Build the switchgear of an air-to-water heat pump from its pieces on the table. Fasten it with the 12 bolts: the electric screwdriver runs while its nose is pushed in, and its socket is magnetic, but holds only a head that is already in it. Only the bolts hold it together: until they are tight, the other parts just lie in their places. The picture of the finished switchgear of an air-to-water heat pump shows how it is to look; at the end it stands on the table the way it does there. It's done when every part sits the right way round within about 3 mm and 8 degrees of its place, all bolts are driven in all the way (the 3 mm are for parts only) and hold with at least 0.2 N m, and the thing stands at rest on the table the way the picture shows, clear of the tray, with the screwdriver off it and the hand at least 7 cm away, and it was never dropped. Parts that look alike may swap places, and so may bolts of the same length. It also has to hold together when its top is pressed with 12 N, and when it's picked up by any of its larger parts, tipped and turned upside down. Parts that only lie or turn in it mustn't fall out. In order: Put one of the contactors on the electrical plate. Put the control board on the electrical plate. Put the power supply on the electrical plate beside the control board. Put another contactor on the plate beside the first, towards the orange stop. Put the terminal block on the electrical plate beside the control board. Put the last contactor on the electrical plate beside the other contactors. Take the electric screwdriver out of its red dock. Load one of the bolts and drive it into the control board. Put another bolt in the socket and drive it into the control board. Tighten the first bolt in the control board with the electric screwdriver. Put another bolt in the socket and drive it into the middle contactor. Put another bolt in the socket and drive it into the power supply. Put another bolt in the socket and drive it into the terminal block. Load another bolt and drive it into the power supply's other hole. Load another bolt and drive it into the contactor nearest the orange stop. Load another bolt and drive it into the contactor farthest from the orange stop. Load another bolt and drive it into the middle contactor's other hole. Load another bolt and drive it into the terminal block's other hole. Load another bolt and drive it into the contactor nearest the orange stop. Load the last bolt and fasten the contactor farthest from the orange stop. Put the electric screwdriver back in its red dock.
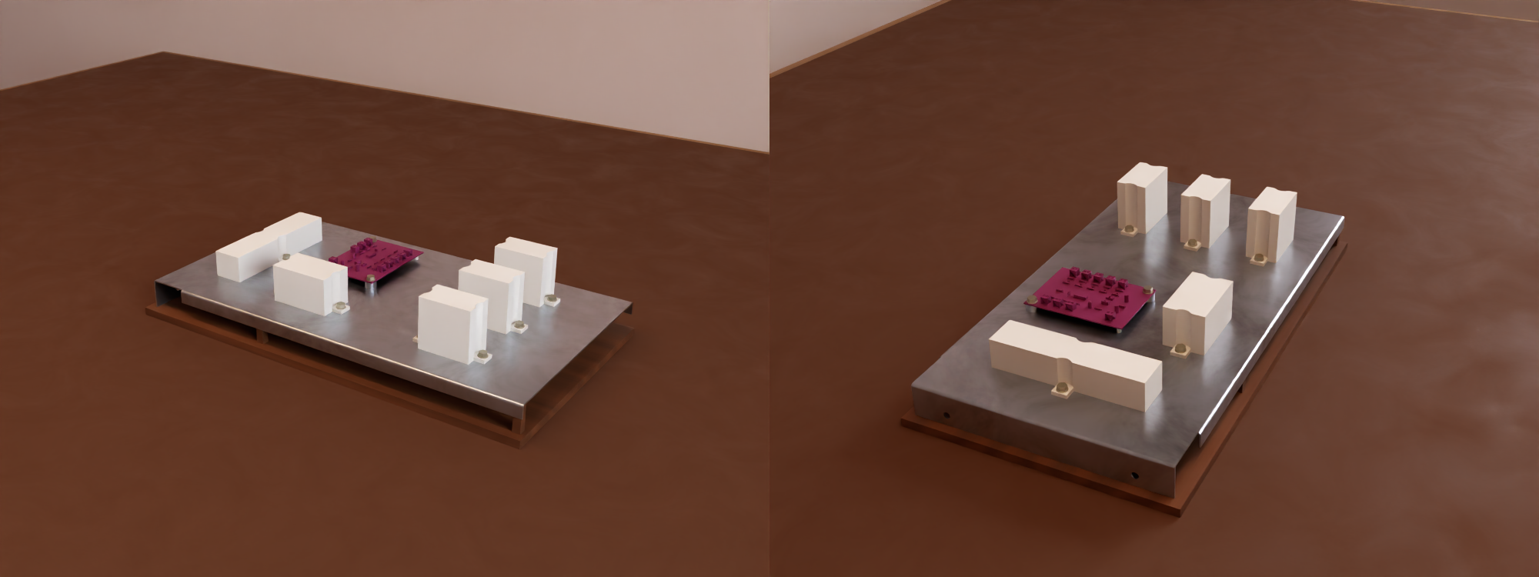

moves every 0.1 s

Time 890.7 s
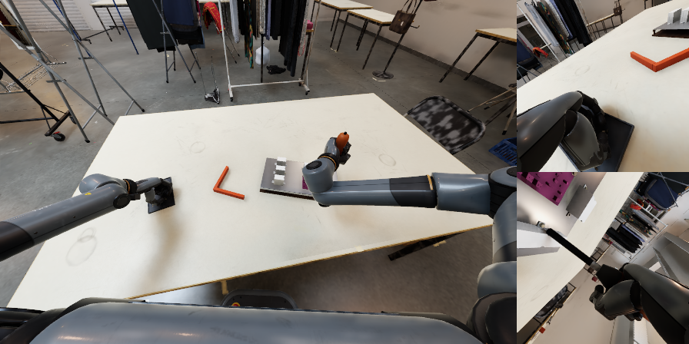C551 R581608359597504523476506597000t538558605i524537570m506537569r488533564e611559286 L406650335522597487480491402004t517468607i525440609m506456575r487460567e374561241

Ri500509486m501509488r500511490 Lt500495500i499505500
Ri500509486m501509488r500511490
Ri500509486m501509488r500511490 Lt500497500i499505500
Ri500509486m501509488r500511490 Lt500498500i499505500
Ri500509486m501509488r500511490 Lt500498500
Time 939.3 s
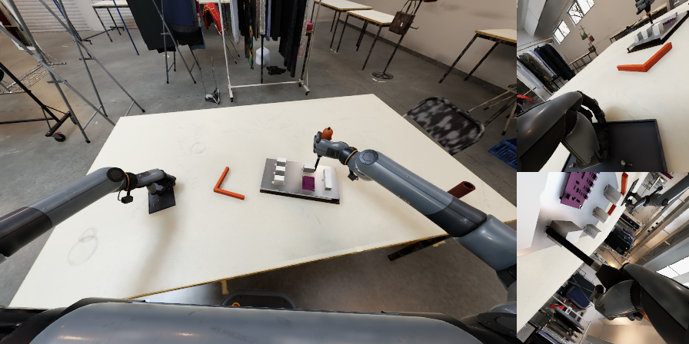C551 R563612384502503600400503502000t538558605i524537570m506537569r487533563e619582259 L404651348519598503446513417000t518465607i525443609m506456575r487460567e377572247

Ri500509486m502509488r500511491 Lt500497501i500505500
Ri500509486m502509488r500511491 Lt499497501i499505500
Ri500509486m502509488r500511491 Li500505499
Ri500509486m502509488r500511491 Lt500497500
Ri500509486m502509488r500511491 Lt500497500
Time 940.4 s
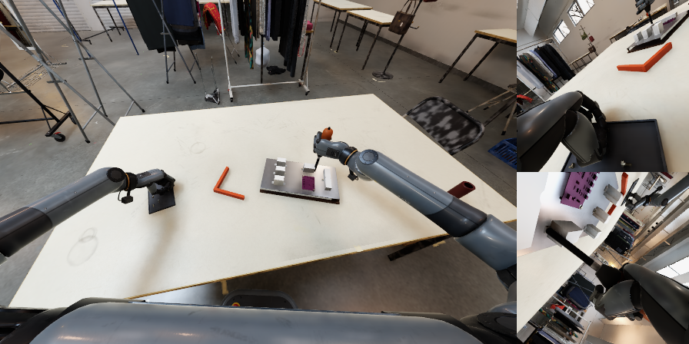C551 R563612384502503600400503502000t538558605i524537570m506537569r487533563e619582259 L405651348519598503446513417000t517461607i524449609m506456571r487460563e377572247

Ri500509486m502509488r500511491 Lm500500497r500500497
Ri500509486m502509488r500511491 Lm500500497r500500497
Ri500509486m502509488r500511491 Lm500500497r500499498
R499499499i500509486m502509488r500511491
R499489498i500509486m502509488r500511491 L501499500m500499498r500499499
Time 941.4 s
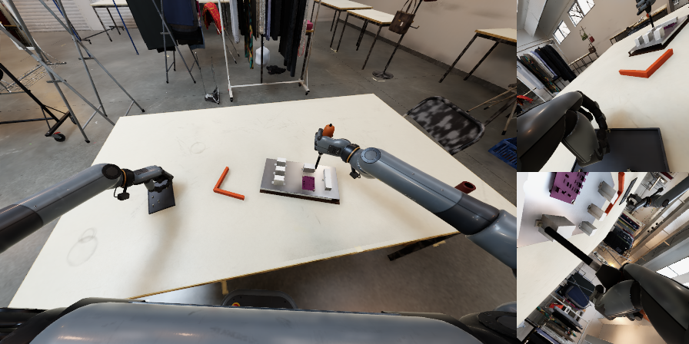C551 R563608383502502600400504502000t538558605i524537570m506537569r487533563e621577258 L405645348519598503446513417000t517461607i524450609m506455565r487458558e376568246

Ri500509486m502509488r500511491 L499487500
Ri500509486m502509488r500511491 L500492500
Ri500509486m502509488r500511491
Ri500509486m502509489r500511491
Ri500509486m502509489r500511491
Ri500509486m502509488r500511491
Ri500509486m502509488r500511491
Ri500509486m502509488r500511491
Ri500509486m502509489r500511491
Ri500509486m502509489r500511491
Ri500509486m502509489r500511491
Ri500509486m502509488r500511491
Ri500509486m502509488r500511491
Ri500509486m502509488r500511491 Li500504497
Ri500509486m502509489r500511491
Ri500509486m502509489r500511491
Ri500509486m502509488r500511491
Ri500509486m502509488r500511491
Ri500509486m502509488r500511491
Ri500509486m502509489r500511491
Ri500509486m502509489r500511491
Ri500509486m502509489r500511491
Ri500509486m502509488r500511491
Ri500509486m502509488r500511491
Ri500509486m502509488r500511491
Ri500509486m502509489r500511491
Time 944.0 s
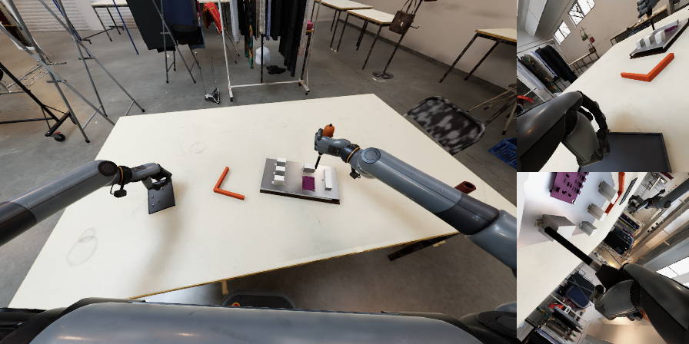C551 R563608383502502600400504502000t538558605i524537570m506537569r487533563e621577258 L405642348519598503446513417000t517461607i524450609m506455565r487458558e375566245

Ri500509486m502509489r500511491 Lt500497499
Ri500509486m502509488r500511491
Ri500509486m502509488r500511491
Ri500509486m502509489r500511491 Lt501497499
Ri500509486m502509489r500511491
Ri500509486m502509488r500511491
Ri500509486m502509488r500511491
Ri500509486m502509488r500511491
Ri500509486m502509489r500511491
Ri500509486m502509489r500511491
Ri500509486m502509489r500511491
Ri500509486m502509488r500511491
Ri500509486m502509488r500511491
Ri500509486m502509488r500511491
Ri500509486m502509489r500511491
Ri500509486m502509489r500511491
Ri500509486m502509489r500511491
Ri500509486m502509488r500511491
Ri500509486m502509488r500511491 Lt502497499
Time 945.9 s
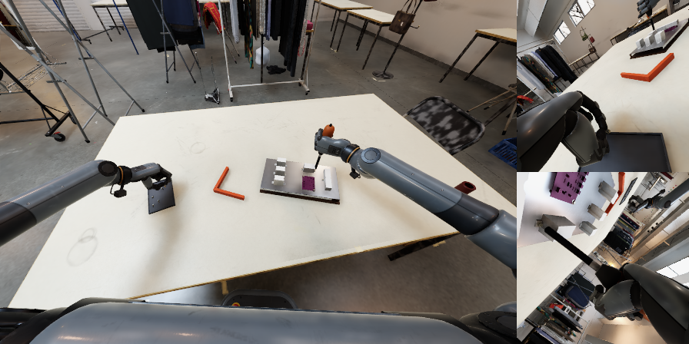C551 R563608383502502600400504502000t538558605i524537570m506537569r487533563e621577258 L405642348519598503446513417000t517461607i524450609m506455565r487458558e375566245

Ri500509486m502509488r500511491
Ri500509486m502509489r500511491
Ri500509486m502509489r500511491
Ri500509486m502509489r500511491
Ri500509486m502509488r500511491 L500497500
Ri500509486m502509488r500511491 L500492500
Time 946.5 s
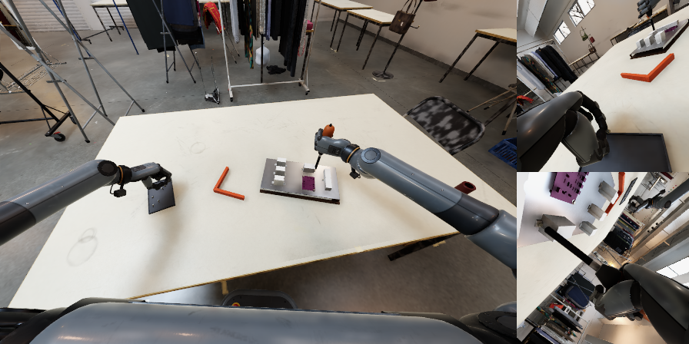C551 R563608383502502600400504502000t538558605i524537570m506537569r487533563e621577258 L405641348519598503446513417000t517461607i524450609m506455565r487458558e375566245

Ri500509486m502509488r500511491 L500485500
Ri500509486m502509489r500511491 L500477499
Ri500509486m502509489r500511491 L509475501501498496500
Ri500509486m502509489r500511491 L524481503502494489500e499494498
Ri500509486m502509488r500511491 L537491506503491482500
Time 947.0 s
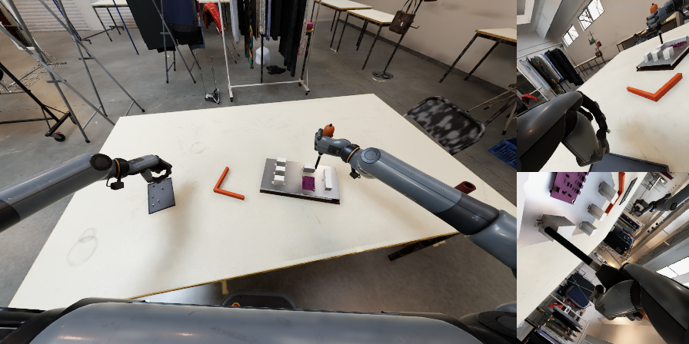C551 R563608383502502600400504502000t538558605i524537570m506537569r487533563e621577258 L412631349529595507453520414000t517461607i524450609m506455565r487458558e374560244

Ri500509486m502509488r500511491 L546500508503489478500
Ri500509486m502509488r500511491 L550506508503487475500e505525501
Ri500509486m502509489r500511491 L550506508504485473500
Ri500509486m502509489r500511491 L550504507503483471500
Ri500509486m502509489r500511491 L549501507501482469500
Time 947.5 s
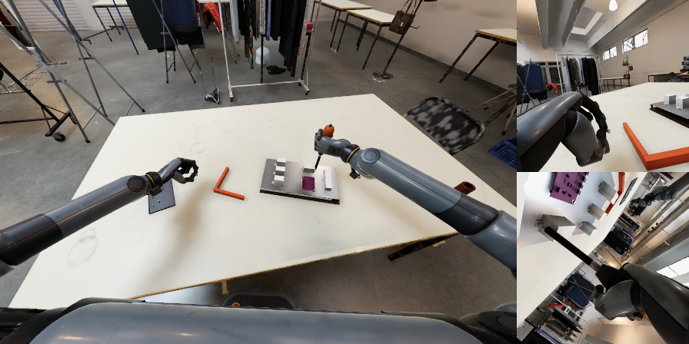C551 R563609383502502600400504502000t538558605i524537570m506537569r487533563e621577258 L442633354567570524493539408000t517461607i524450609m506455565r487458558e377572245

Ri500509486m502509488r500511491 L546497506500481469500
Ri500509486m502509488r500511491 L543495504499480468500
Ri500509486m502509488r500511491 L538494502497481468500
Ri500509486m502509489r500511491 L535495500496481468500
Ri500509486m502509489r500511491 L531495498495481469500
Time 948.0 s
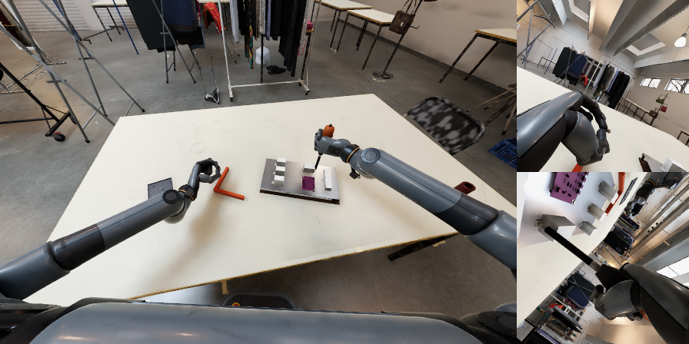C551 R563609383502502600400504502000t538558605i524537570m506537569r487533563e621577258 L466629357583525551546522414000t517461607i524450609m506455565r487458558e384587250

Ri500509486m502509489r500511491 L528496496493481469500
Ri500509486m502509488r500511491 L526498493492481469500e532544488
Ri500509486m502509488r500511491 L524500491491481470500
Ri500509486m502509488r500511491 L522502488490481471500
Ri500509486m502509489r500511491 L522502485489482471500
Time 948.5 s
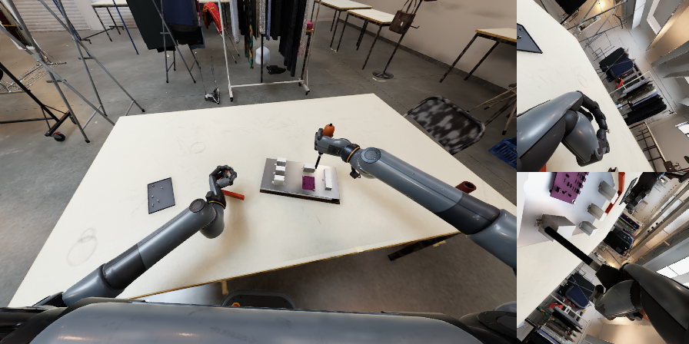C551 R563608383502502600400504502000t538558605i524537570m506536569r487533563e622576258 L480625353564493577573474437000t517461607i524450609m506455565r487458558e401609244

Ri500509486m502509489r500511491 L520504484489483473500
Ri500509486m502509489r500511491 L517504484490486477500
Ri500509486m502509488r500511491 L513503487492489482500
Ri500509486m502509488r500511491 L508502491494493488500
Ri500509486m502509488r500511491 L504501495497496493500t500497499
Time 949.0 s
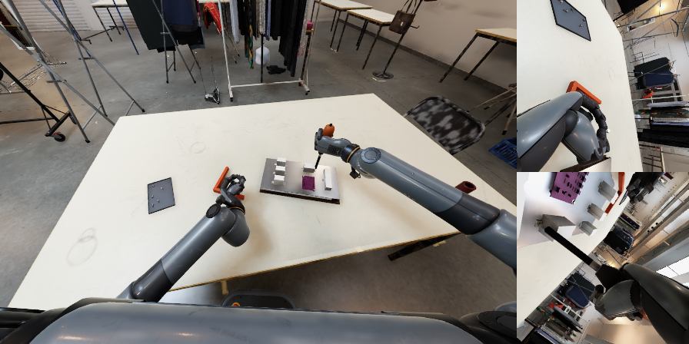C551 R563608383502502600400503502000t538558605i524537570m506536569r487533563e621576258 L487626348542487590569441459000t518460607i524451608m506455565r487458558e418619237

Ri500509486m502509489r500511491
Ri500509486m502509489r500511491 L501500499
Ri500509486m502509489r500511491
Ri500509486m502509488r500511491
Ri500509486m502509488r500511491
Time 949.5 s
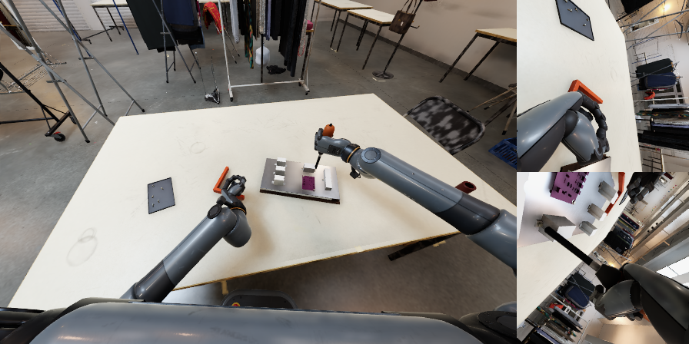C551 R563608383502502600400504502000t538558605i524537570m506537569r487533563e621576258 L487626348542486590568440459000t517459607i524451608m506455565r487458558e420619236

Ri500509486m502509488r500511491
Ri500509486m502509489r500511491
Ri500509486m502509489r500511491
Ri500509486m502509489r500511491
Ri500509486m502509488r500511491
Ri500509486m502509488r500511491
Ri500509486m502509488r500511491
Ri500509486m502509489r500511491
Ri500509486m502509489r500511491
Ri500509486m502509489r500511491
Ri500509486m502509488r500511491
Ri500509486m502509488r500511491
Ri500509486m502509488r500511491
Ri500509486m502509489r500511491
Ri500509486m502509489r500511491
Ri500509486m502509489r500511491
Ri500509486m502509488r500511491
Ri500509486m502509488r500511491
Ri500509486m502509488r500511491
Ri500509486m502509489r500511491
Ri500509486m502509489r500511491
Ri500509486m502509489r500511491
Ri500509486m502509488r500511491
Ri500509486m502509488r500511491
Ri500509486m502509489r500511491
Ri500509486m502509489r500511491
Ri500509486m502509489r500511491
Ri500509486m502509488r500511491
Ri500509486m502509488r500511491
Ri500509486m502509488r500511491
Ri500509486m502509489r500511491
Ri500509486m502509489r500511491
Ri500509486m502509489r500511491
Ri500509486m502509488r500511491
Ri500509486m502509488r500511491
Ri500509486m502509489r500511491
Ri500509486m502509489r500511491
Ri500509486m502509489r500511491
Ri500509486m502509488r500511491
Ri500509486m502509488r500511491
Ri500509486m502509488r500511491
Ri500509486m502509489r500511491
Ri500509486m502509489r500511491
Ri500509486m502509489r500511491
Ri500509486m502509488r500511491
Ri500509486m502509488r500511491
Ri500509486m502509489r500511491
Ri500509486m502509489r500511492
Ri500509486m502509489r500511492
Ri500509486m502509488r500511491
Ri500509486m502509488r500511491
Ri500509486m502509488r500511491
Ri500509486m502509488r500511491
Ri500509486m502509488r500511491
Ri500509486m502509488r500511491
Ri500509486m502509488r500511491
Ri500509486m502509488r500511491
Ri500509486m502509488r500511491
Ri500509486m502509488r500511491
Ri500509486m502509488r500511491
Ri500509486m502509488r500511491
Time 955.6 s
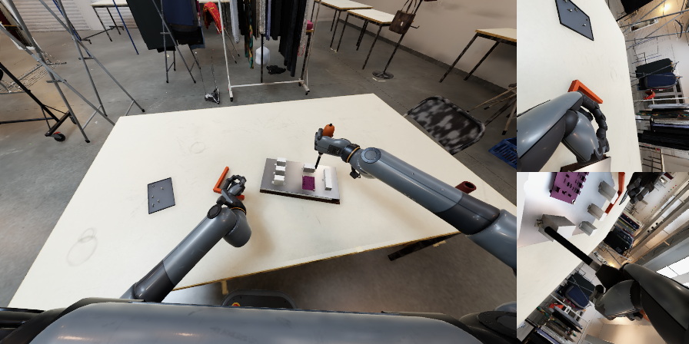C551 R563608383502502600400504502000t538558605i524537570m506536569r487533563e621576258 L487626348542486590569440459000t517459607i524451608m506455565r487458558e420619236

Ri500509486m502509488r500511491
Ri500509486m502509488r500511491
Ri500509486m502509488r500511491
Ri500509486m502509488r500511491
Ri500509486m502509488r501511491
Ri500509486m502509488r501511491
Ri500509486m502509488r501511491
Ri500509486m502509488r501511491
Ri500509486m502509488r501511491
Ri500509486m502509488r501511491
Ri500509486m502509488r501511491
Ri500509486m502509488r501511491
Ri500509486m502509488r501511491
Ri500509486m502509488r501511491
Ri500509486m502509488r501511491
Ri500509486m502509488r501511491
Ri500509486m502509488r501511490
Ri500509486m502509488r501511490
Ri500509486m502509488r501511491
Ri500509486m502509489r501511491
Ri500509486m502509489r501511491
Ri500509486m502509489r501511491
Ri500509486m502509488r501511491
Ri500509486m502509488r501511491
Ri500509486m502509489r501511491
Ri500509486m502509489r501511491
Ri500509486m502509489r501511491
Ri500509486m502509489r501511491
Ri500509486m502509489r501511491
Ri500509486m502509489r501511491
Ri500509486m502509488r501511491
Ri500509486m502509488r501511491
Ri500509486m502509489r501511491
Ri500509486m502509489r501511491
Ri500509486m502509489r501511491
Ri500509486m502509489r501511491
Ri500509486m502509489r501511491
Ri500509486m502509489r501511491
Ri500509486m502509489r501511491
Ri500509486m502509488r501511491
Ri500509486m502509488r501511491
Ri500509486m502509489r501511491
Ri500509486m502509489r500511491
Ri500509486m502509489r500511491
Ri500509486m502509489r500511491
Ri500509486m502509489r500511491
Ri500509486m502509488r500511491
Ri500509486m502509488r500511491
Ri500509486m502509489r500511491
Ri500509486m502509489r500511491
Ri500509486m502509489r500511491
Ri500509486m502509489r500511491
Ri500509486m502509489r500511491
Ri500509486m502509489r500511491
Ri500509486m502509488r500511491
Ri500509486m502509488r500511491
Ri500509486m502509489r500511491
Ri500509486m502509489r500511491
Ri500509486m502509489r500511491
Ri500509486m502509489r500511491
Ri500509486m502509489r500511491
Ri500509486m502509488r500511491
Ri500509486m502509488r500511491
Ri500509486m502509489r500511491
Ri500509486m502509489r500511491
Ri500509486m502509489r500511491
Ri500509486m502509489r500511491
Ri500509486m502509489r500511492
Ri500509486m502509488r500511492
Ri500509486m502509488r500511491
Ri500509486m502509488r500511491
Ri500509486m502509488r500511491
Ri500509486m502509488r500511491
Ri500509486m502509488r501511491
Ri500509486m502509488r501511491
Ri500509486m502509488r501511491
Ri500509486m502509488r501511491
Ri500509486m502509488r501511491
Ri500509486m502509488r501511491
Ri500509486m502509488r501511491
Ri500509486m502509488r501511491
Ri500509486m502509488r501511491
Ri500509486m502509488r501511491
Ri500509486m502509488r501511491
Ri500509486m502509488r501511491
Ri500509486m502509488r501511491
Ri500509486m502509488r501511491
Ri500509486m502509488r501511491
Ri500509486m502509488r501511491
Ri500509486m502509488r501511491
Ri500509486m502509488r501511491
Ri500509486m502509488r501511491
Ri500509486m502509488r501511491
Ri500509486m502509488r501511491
Ri500509486m502509489r501511491
Ri500509486m502509489r501511491
Ri500509486m502509488r501511491
Ri500509486m502509488r501511491
Ri500509486m502509488r501511491
Ri500509486m502509488r501511490
Ri500509486m502509488r501511490
Ri500509486m502509489r501511491
Ri500509486m502509489r501511491
Ri500509486m502509489r501511491
Ri500509486m502509489r501511491
Ri500509486m502509489r501511491
Ri500509486m502509489r501511491
Ri500509486m502509489r501511491
Ri500509486m502509489r501511491
Ri500509486m502509489r501511491
Ri500509486m502509489r501511491
Ri500509486m502509488r501511491
Ri500509486m502509488r501511491
Ri500509486m502509489r501511491
Ri500509486m502509489r501511491
Ri500509486m502509489r501511491
Ri500509486m502509489r501511491
Ri500509486m502509489r501511491
Ri500509486m502509489r501511491
Ri500509486m502509489r501511491
Ri500509486m502509489r501511491
Ri500509486m502509488r501511491
Ri500509486m502509488r501511491
Ri500509486m502509489r501511491
Ri500509486m502509489r501511491
Ri500509486m502509489r501511491
Ri500509486m502509489r501511491
R500497500i500509486m502509489r501511491 L499497500t501493497i499507496m500501501r500500501
R500492500i500509486m502509489r501511491 L500491500t503485491i499513490
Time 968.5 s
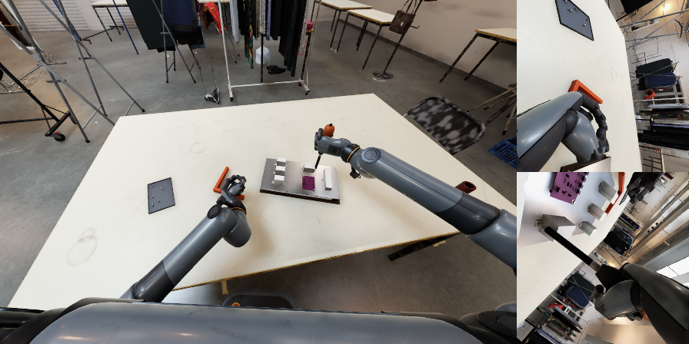C551 R563608383502502600400504502000t538558605i524537570m506537569r487533563e622576258 L487625348542486590569440459000t517459607i524451608m506455565r487458558e419619236

R499484499i500509486m502509488r501511491 L500482500500501501500t503487492i499512491m500501502
R498474497499499500500i500509486m502509488r501511491 L500473500501504503500t502496497i500503496m500500504r500501503
R489470493499495500500i500509486m502509489r501511491 L498473502505511508500t502508501i501490501m500500506r500502506
R474474488499488500500i500509486m502509489r501511491 L496485506509520515500t502512503i502485503m500500506r500501507
R462481484499483500500i500509486m502509489r501511491e496519497 L494496508511526520500m500500505
